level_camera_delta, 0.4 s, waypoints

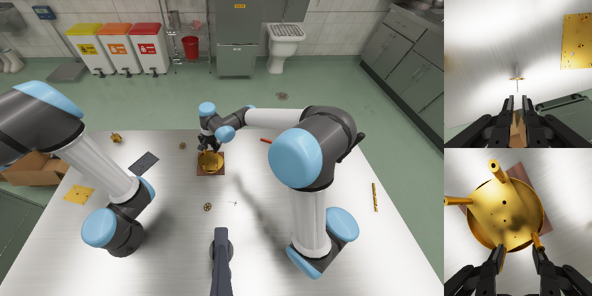R -64 776 575, 0 100 0, -88 0 47, 48. L -787 751 512, 2 100 0, -30 0 -95, 14. Camera 856, 0 80 60, 100 0 0

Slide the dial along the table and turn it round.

R487500497500467500501 L500500500500500500500
